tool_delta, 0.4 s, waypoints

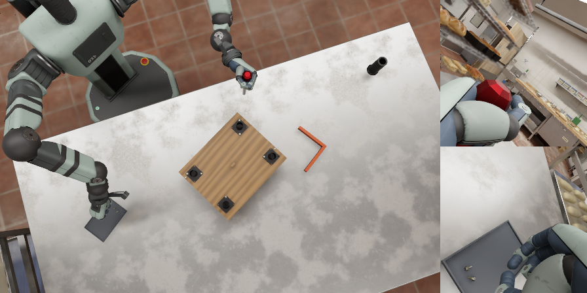R -416 1333 -25, 5 99 9, -41 10 -91, 0, tips 15 31 91, 16 48 92, 5 36 62, -8 33 55. L 69 1044 325, -15 -8 -99, -99 8 14, 0, tips 30 -55 85, 16 -29 60, 5 -28 60, -8 -25 56. Base. Camera 1418, 0 99 15, 100 0 0

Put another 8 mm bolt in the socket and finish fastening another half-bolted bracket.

R502497499500500500500t500500500i500499500m500500500r500500499 L498496498500500500500t498496498i501491486m500490489r499490488 B495486516
